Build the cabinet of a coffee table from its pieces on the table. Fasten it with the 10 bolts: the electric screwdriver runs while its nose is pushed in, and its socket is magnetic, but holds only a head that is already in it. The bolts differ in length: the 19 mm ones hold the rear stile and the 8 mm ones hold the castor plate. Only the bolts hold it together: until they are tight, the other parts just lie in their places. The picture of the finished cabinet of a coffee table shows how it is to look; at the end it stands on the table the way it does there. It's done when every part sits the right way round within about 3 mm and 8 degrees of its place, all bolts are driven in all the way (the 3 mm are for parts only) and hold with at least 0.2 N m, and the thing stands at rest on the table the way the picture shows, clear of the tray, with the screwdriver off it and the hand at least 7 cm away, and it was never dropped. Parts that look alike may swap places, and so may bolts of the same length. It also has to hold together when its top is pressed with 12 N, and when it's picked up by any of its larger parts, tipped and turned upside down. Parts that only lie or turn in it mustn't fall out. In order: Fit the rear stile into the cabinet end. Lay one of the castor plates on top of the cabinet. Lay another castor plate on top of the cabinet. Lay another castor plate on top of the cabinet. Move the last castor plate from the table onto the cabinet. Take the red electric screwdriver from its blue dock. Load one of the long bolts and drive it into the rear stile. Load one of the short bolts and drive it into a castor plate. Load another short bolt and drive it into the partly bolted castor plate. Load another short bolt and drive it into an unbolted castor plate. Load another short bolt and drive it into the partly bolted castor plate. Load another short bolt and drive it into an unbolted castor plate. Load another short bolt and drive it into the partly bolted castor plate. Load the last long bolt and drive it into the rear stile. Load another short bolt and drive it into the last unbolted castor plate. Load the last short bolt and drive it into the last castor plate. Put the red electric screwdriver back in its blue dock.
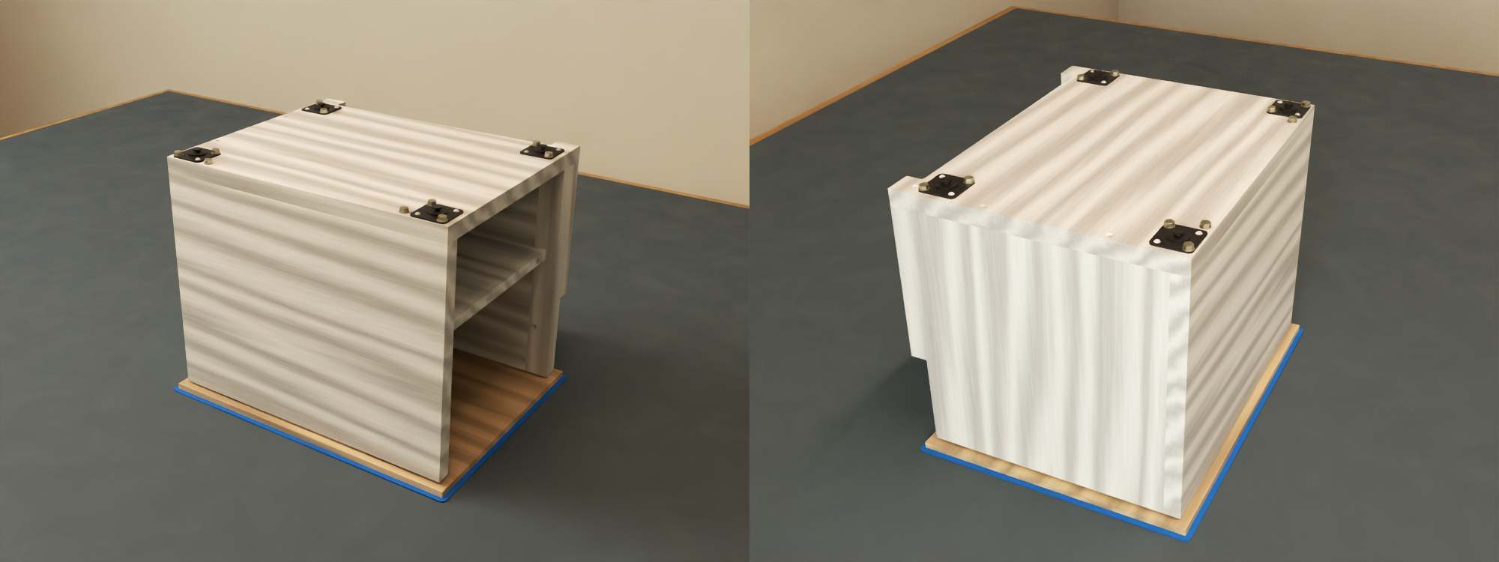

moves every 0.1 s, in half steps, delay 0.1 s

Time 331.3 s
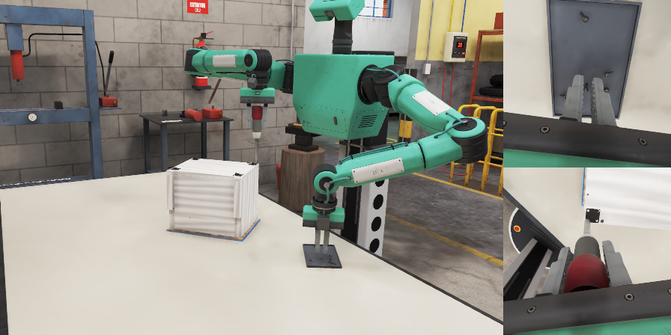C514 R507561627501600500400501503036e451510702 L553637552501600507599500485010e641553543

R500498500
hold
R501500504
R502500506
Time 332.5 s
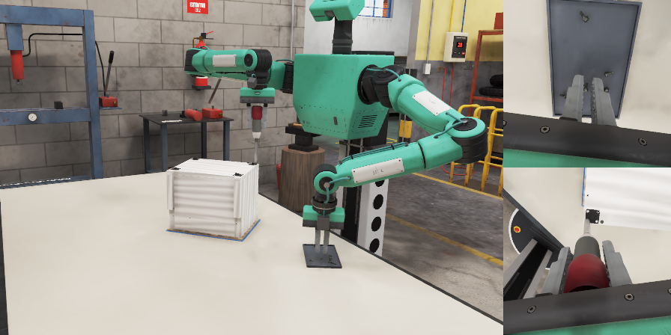C514 R507561627500600500400500503036e451510702 L553637552501600507599500485010e641553543

hold
R502500506
R502498508
R502498508
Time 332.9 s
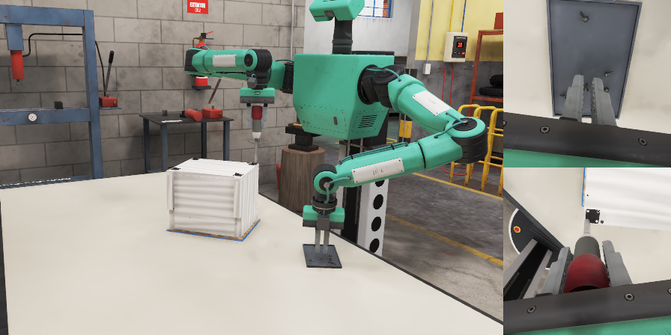C514 R507561627501600500400501503036e451510702 L553637552501600507599500485010e641553543

R502498508
R502498506
R499500502
R498500501
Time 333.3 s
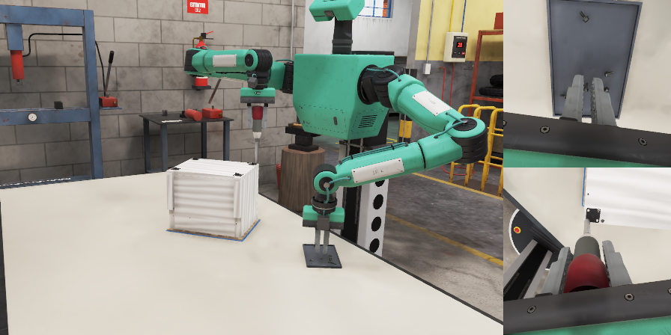C514 R507561627500600499400500503036e451510703 L553637552501600507599500485010e641553543

hold
hold
hold
hold
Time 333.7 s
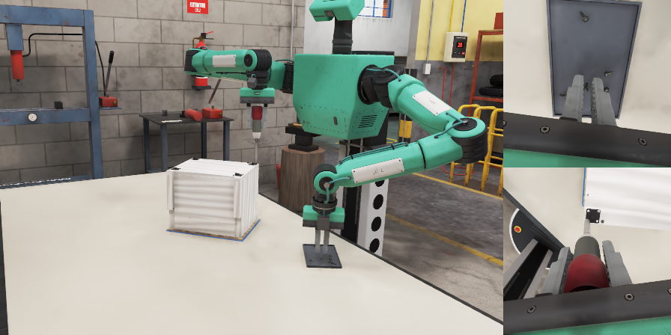C514 R507561627501600499400501503036e451510702 L553637552501600507599500485010e641553543

hold
hold
hold
hold
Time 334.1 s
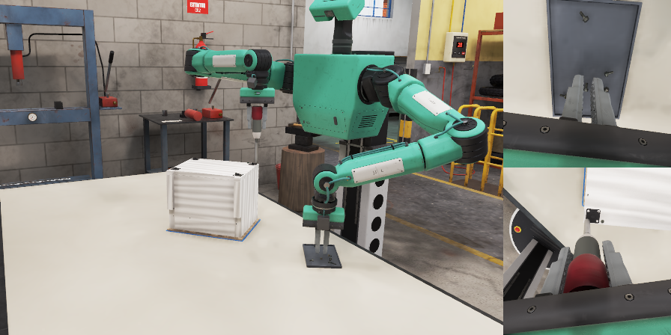C514 R507561627501600499400501503036e451510702 L553637552501600507599500485010e641553543

R499502504
R499506504
R499508504
hold
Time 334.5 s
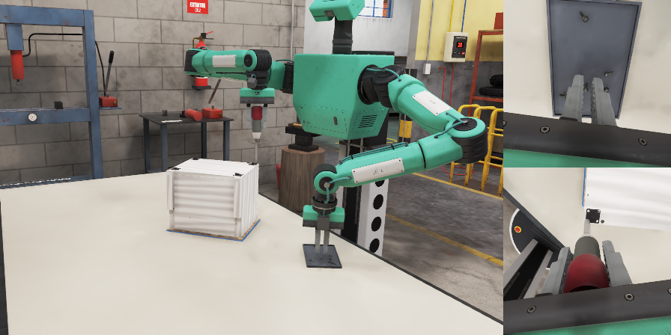C514 R507562627501600499400501503036e451510702 L553637552501600507599500485010e641553543

hold
hold
hold
L501500502500502500500
